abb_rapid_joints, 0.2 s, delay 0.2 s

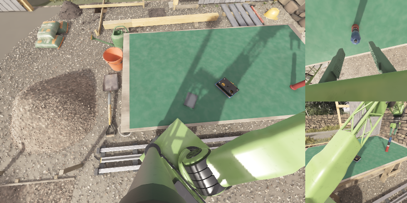R joints 14 51 55 0 73 115, 1051 -257 274, 2 -1 -100, 78 -63 2, 64. Torso joints 578. Base. Camera -20 234 713, 25 26 -93, 72 -69 0
MoveAbsJ [14.4,50.7,55.4,-0.2,72.8,114.7], vmax, fine, tool0;
g_MoveTo 63.8;
Set_torso [577.8];
Set_base [0.0,0.0,0.0];

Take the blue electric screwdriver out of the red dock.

MoveAbsJ [14.5,51.8,55.0,-0.2,73.2,114.7], vmax, fine, tool0;
Set_base [0.1,-0.1,0.0];
